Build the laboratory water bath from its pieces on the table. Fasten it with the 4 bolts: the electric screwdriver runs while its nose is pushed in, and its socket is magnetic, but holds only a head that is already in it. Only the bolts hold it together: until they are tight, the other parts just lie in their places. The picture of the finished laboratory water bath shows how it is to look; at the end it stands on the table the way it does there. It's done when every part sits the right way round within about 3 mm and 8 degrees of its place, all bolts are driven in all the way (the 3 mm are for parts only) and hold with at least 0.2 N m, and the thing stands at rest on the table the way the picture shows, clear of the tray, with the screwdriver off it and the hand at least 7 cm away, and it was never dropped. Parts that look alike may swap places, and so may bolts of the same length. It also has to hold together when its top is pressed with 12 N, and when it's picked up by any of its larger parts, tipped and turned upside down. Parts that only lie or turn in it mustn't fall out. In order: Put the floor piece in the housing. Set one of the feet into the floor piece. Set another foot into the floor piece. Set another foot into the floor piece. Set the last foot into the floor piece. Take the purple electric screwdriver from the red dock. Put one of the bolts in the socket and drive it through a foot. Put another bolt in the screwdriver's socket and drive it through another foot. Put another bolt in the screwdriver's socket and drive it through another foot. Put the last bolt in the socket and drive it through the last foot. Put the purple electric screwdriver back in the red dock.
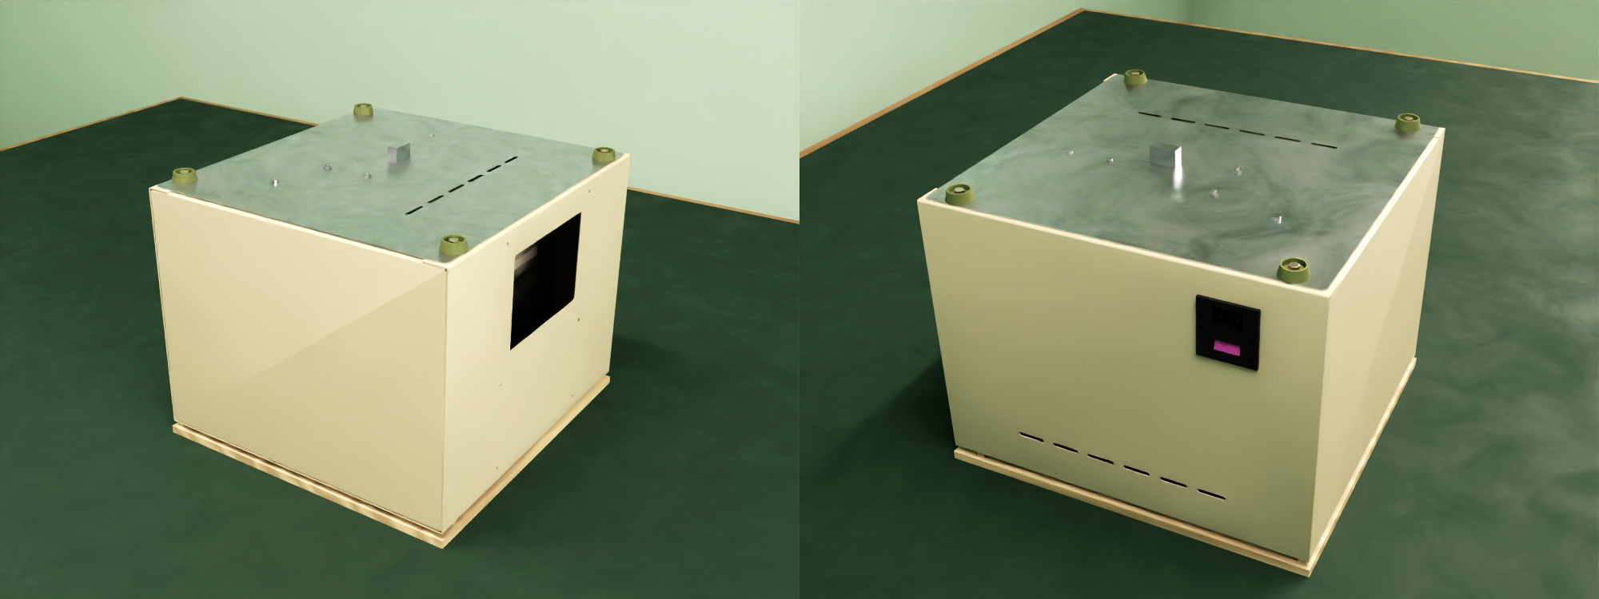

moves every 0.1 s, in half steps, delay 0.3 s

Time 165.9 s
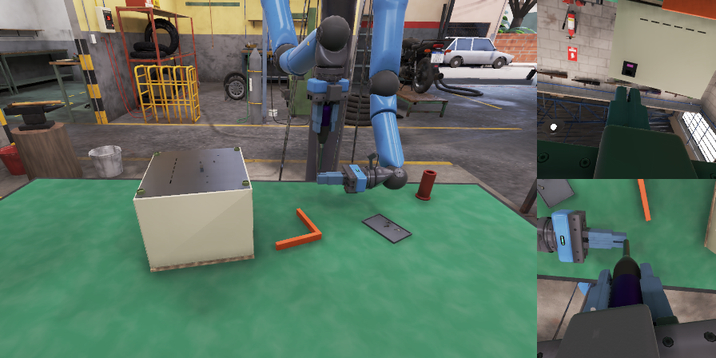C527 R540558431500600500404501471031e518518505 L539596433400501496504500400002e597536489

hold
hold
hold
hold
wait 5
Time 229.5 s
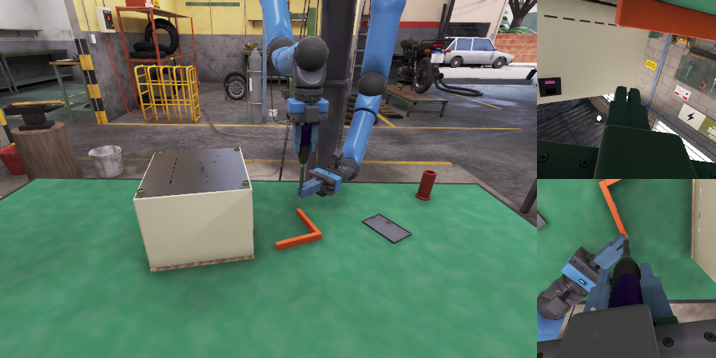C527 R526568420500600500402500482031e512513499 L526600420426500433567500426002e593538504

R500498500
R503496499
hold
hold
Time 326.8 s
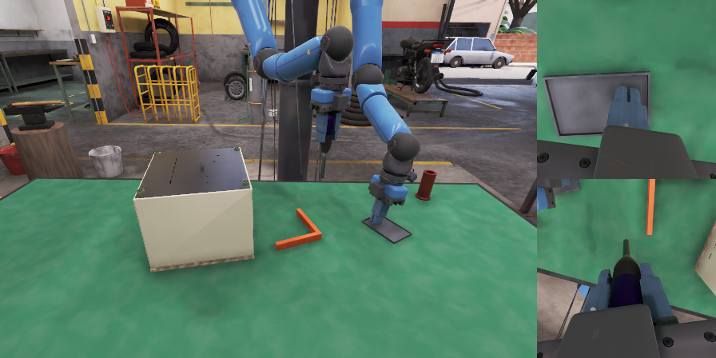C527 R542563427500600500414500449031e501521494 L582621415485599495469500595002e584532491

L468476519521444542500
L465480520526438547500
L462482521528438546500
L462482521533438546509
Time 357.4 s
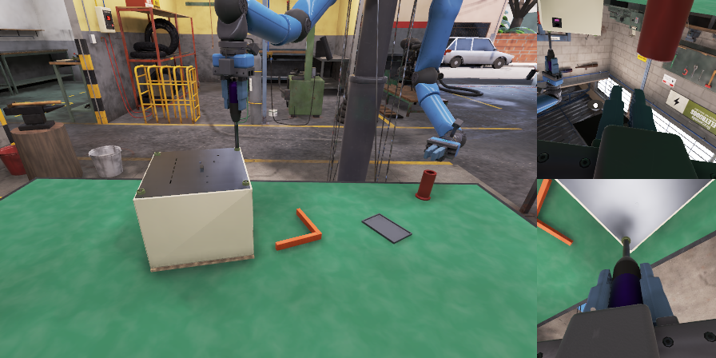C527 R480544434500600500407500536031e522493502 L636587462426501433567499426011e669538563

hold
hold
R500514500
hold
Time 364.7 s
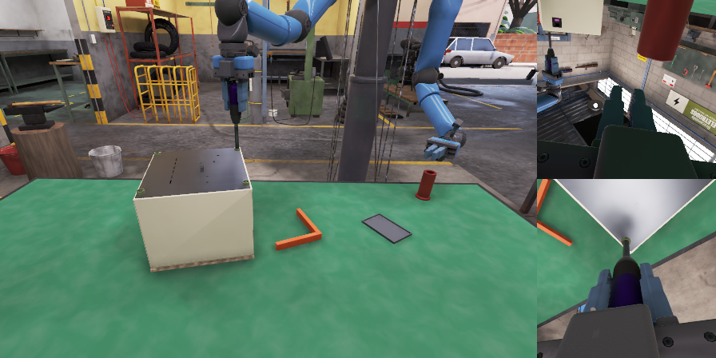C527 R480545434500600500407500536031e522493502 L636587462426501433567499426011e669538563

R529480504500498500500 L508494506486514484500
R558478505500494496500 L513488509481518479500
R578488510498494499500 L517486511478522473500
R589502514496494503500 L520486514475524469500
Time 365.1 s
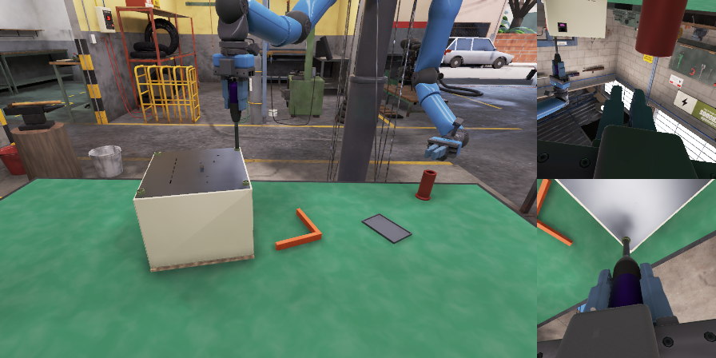C527 R480544434499600500407499536031e523495502 L637587462423503436564493423011e668538563

R592514513495494502500 L520486514473526468500
R589518510493492501500 L519488512473526468500
R589518507492492503500 L520490510474526467500
R590514508489494503500 L519488512477526466500
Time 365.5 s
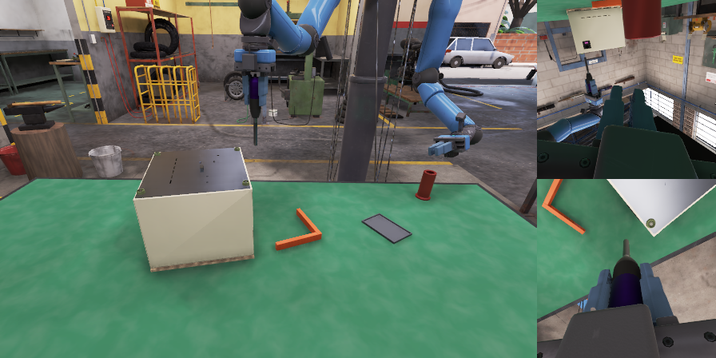C527 R496542436499600498405500532031e531505506 L640584464415509448547468418011e668538560

R593512511490494502500 L520486513476526468500
R594512514493492501500 L525486513476526468500
R593512511494492499500 L525488513477526466500
R594512510496492498500 L523490512480526465500
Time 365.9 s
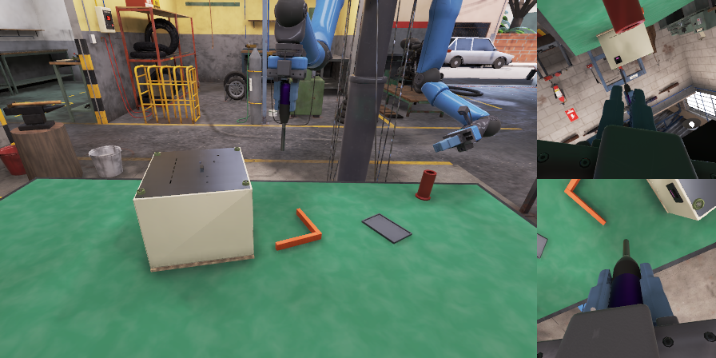C527 R516546437497600491404499527031e543517513 L645582467410523463519444420011e669538557

R594512510498492499500 L523490512480524465500
R594512510499494497500 L526488511480524465500
R593512511499494497500 L528488512481524466500
R596510511501492498500 L529488510483522467500
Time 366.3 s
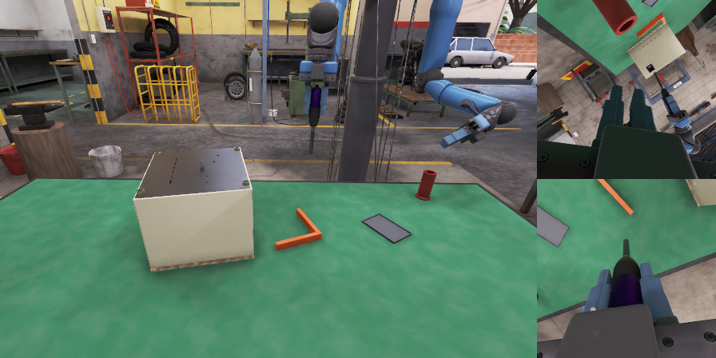C527 R540549440497599486402500520031e556524521 L651579470413544476483429432011e670538555

R597510511504492497500 L529488510484522465500
R594510514504492497500 L528488512485522463500
R590510517504492497500 L526488511487520464500
R591510515505492498500 L527486509489518465500
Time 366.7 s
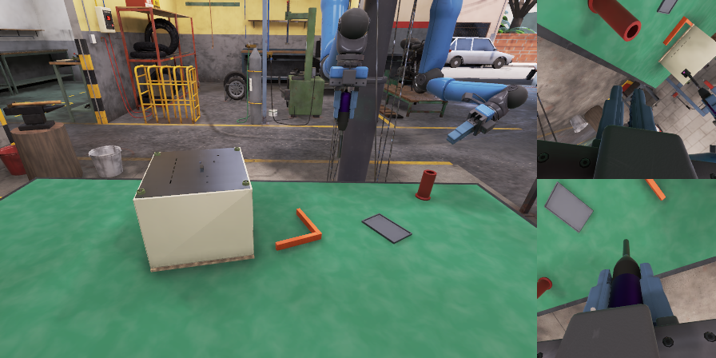C527 R558552442499599486401501516031e562526523 L656577472422560482457428446011e670538555

R594512514507494499500 L529486508490518463500
R594514514507494499500 L532486507490518463500
R594514514509492500500 L534484508492516462500
R592514513509492500500 L533484510494514463500
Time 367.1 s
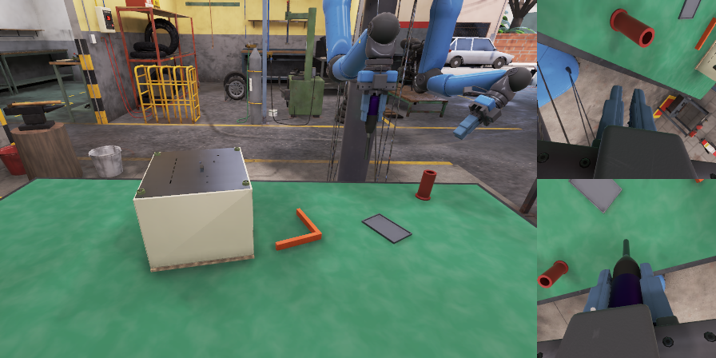C527 R579555445501599489401502510031e569527525 L663574474439578486431439462011e670538556

R589512514506492501500 L533484510496512464500
R590512517506492501500 L534482508497510462500
R591512515504494500500 L534480508497510462500
R591512511503494499500 L531482509497508467500
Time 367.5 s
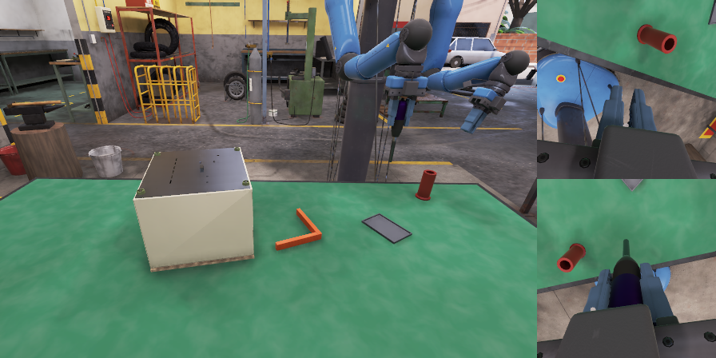C527 R602559448501600497400501504031e579524522 L671570476465593486410463476011e669538557

R592512509500492500500 L527484509499506470500
R585512510500492500500 L523486507499504475500
R571510509 L520490506500502482500
R551504506501496498500 L512494504501500489500
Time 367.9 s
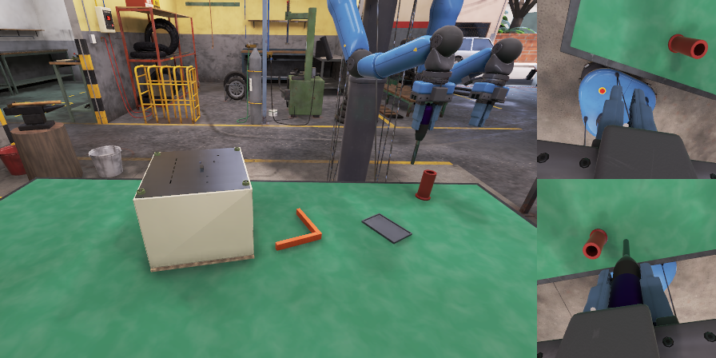C527 R620562451500600500400500499031e586521521 L678566478487598485403485483011e669538558

R531502505 L504498500499500493500
L502498501
R502498501
hold
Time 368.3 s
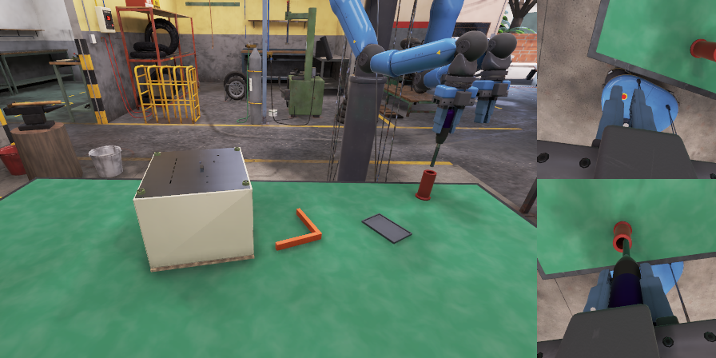C527 R636564452500600501400500495031e594517519 L682564479501599485401499484011e669538559

hold
hold
L500500500
R499498502
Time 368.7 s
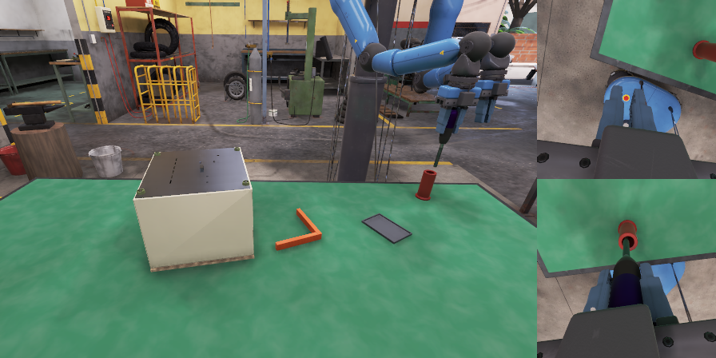C527 R638564453500600501400500495031e595517519 L682564479503599485401500484011e669538559

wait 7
R499502502
R497508505
R495526509
R496546512
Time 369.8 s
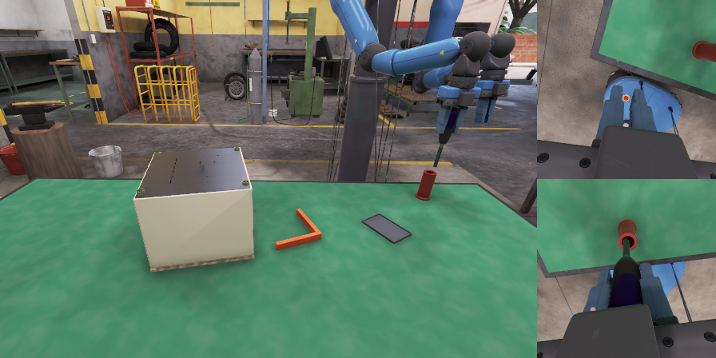C527 R638565453500600501400500495031e595517519 L682564479503599485401500484011e669538559

R498562513
R498574508
R498568504
R499552502
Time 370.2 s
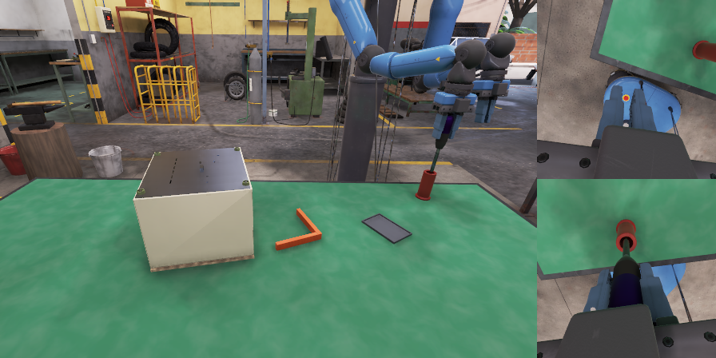C527 R637571454500600501400500495031e594519521 L682564479503599485401500484011e669538559

R500534500
R500520500
R501514498
R500514500
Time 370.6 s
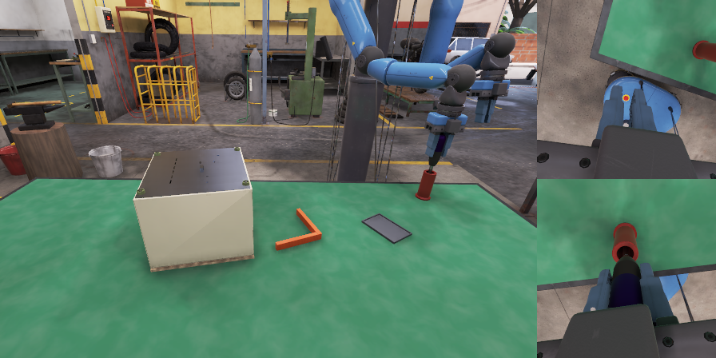C527 R637586455500600501400500495031e593520522 L682564479503599485401500484011e669538559

R500514500
R499514502
R498510499
R498506499
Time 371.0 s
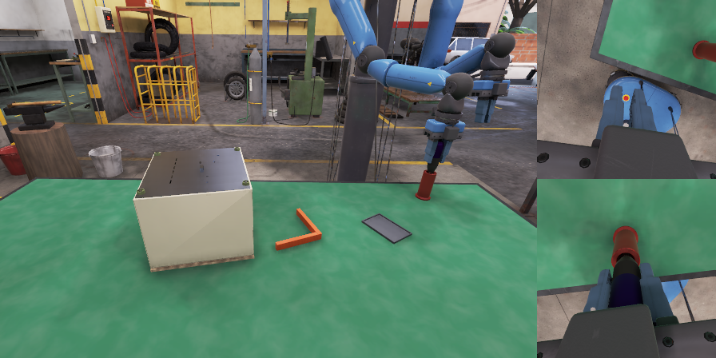C527 R637590455500600501400500495031e594519521 L682564479503599485401500484011e669538559

R498502499
hold
hold
hold
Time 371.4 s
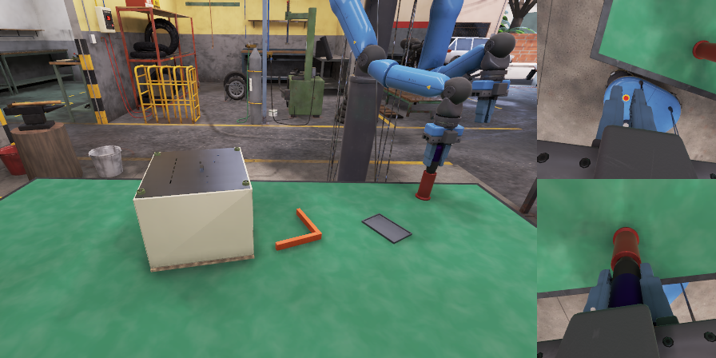C527 R637593455501600501400501495031e594518521 L682564479503599485401500484011e669538559

hold
R498500499499500502525
hold
hold
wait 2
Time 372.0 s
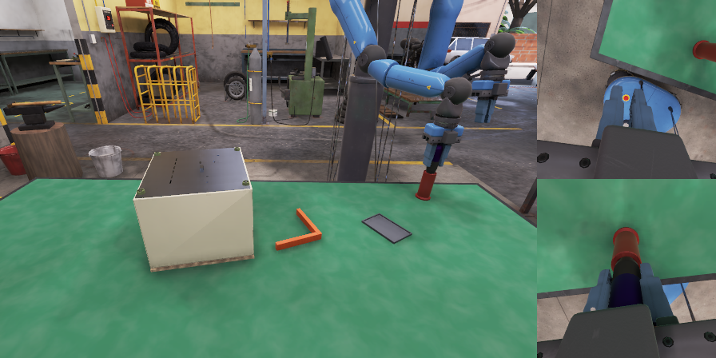C527 R637593455500600501400500495031e594518521 L682564479503599485401500484011e669538559

hold
hold
R499494502
R501484503
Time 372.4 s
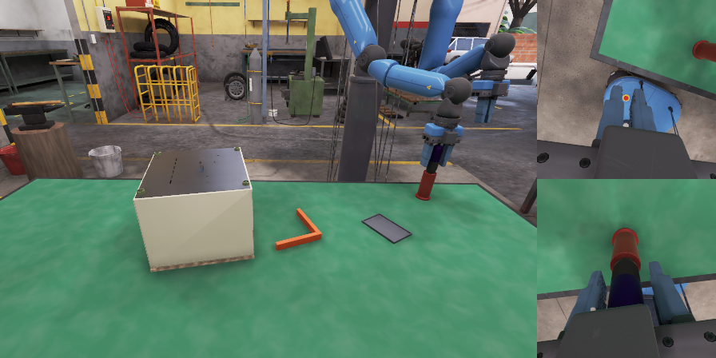C527 R637593455500600501400500495056e594518521 L682564479503599485401500484011e669538559

R502468501
R501450498
R500434500
R502426501
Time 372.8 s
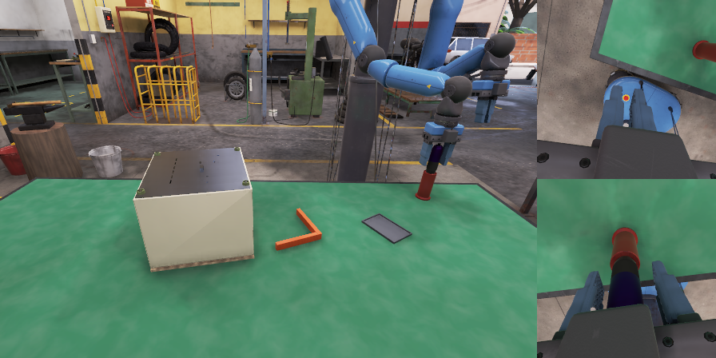C527 R637591455500600500400500495056e594519521 L682564479503599485401500484011e669538559

R502428501500500500500
R500438500
R500454500
R500472500
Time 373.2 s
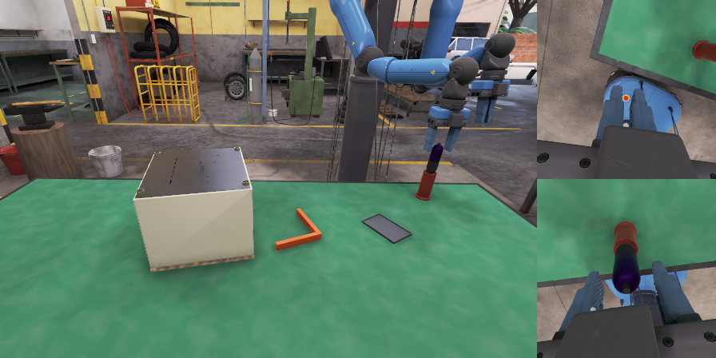C527 R637576455500600500400500495056e594520522 L682564479503599485401500484011e669538559

R500488500
R500496500
hold
hold
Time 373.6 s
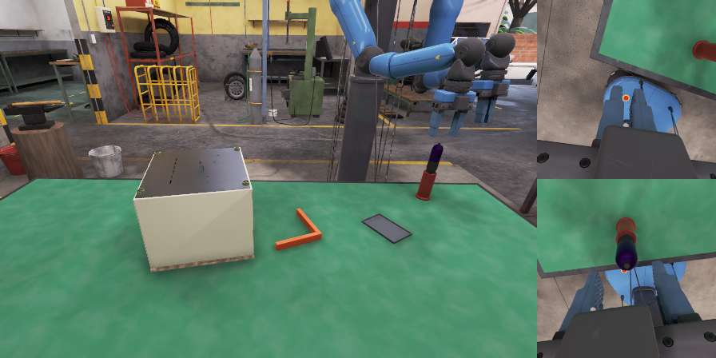C527 R637567455500600500400500495056e594519522 L682564479503599485401500484011e669538559

hold
hold
hold
hold
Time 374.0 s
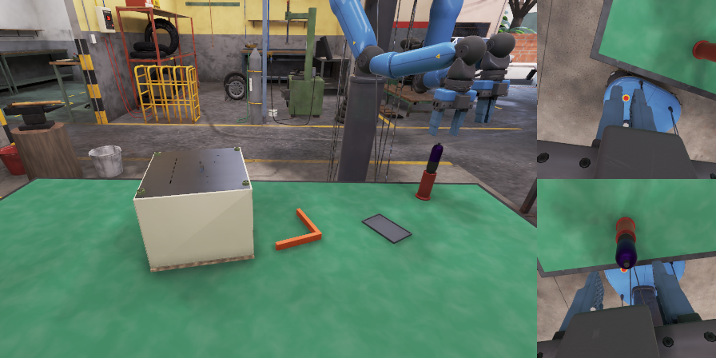C527 R637567455500600500400500495056e594519521 L682564479503599485401500484011e669538559

hold
hold
hold
hold
